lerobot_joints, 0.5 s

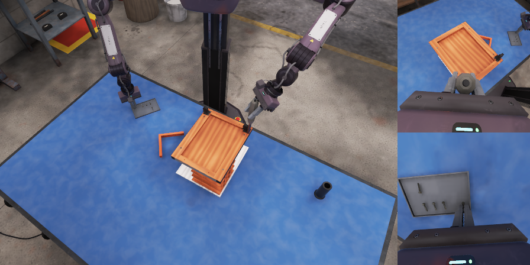R joints 52 52 -118 72 -28 -6 -105, 340 -387 15, 0 0 -100, 60 -80 0, 2. L joints 57 73 -74 101 -47 9 54, 505 258 321, 29 -51 -81, -87 -50 0, 29. Torso joints 939. Base. Camera 1208 247 1186, -54 -16 -83, -23 97 -4
{"right_j1.pos": 52.3, "right_j2.pos": 52.4, "right_j3.pos": -118.4, "right_j4.pos": 72.1, "right_j5.pos": -27.7, "right_j6.pos": -6.2, "right_j7.pos": -104.6, "right_grip.pos": 2, "left_j1.pos": 56.9, "left_j2.pos": 72.9, "left_j3.pos": -74.1, "left_j4.pos": 100.9, "left_j5.pos": -46.5, "left_j6.pos": 9.4, "left_j7.pos": 54.5, "left_grip.pos": 26, "t1.pos": 939.0, "forward.pos": 0.0, "left.pos": 0.0, "turn_left.pos": 0.0}

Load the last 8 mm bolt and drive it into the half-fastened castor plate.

{"right_j1.pos": 54.6, "right_j2.pos": 55.7, "right_j3.pos": -118.2, "right_j4.pos": 77.2, "right_j5.pos": -29.2, "right_j6.pos": -7.9, "right_j7.pos": -104.7, "right_grip.pos": 4, "left_j1.pos": 58.3, "left_j2.pos": 74.8, "left_j3.pos": -72.6, "left_j4.pos": 103.5, "left_j5.pos": -48.6, "left_j6.pos": 9.7, "left_j7.pos": 56.1, "left_grip.pos": 0, "t1.pos": 938.9, "forward.pos": 0.0, "left.pos": -0.1, "turn_left.pos": 0.0}
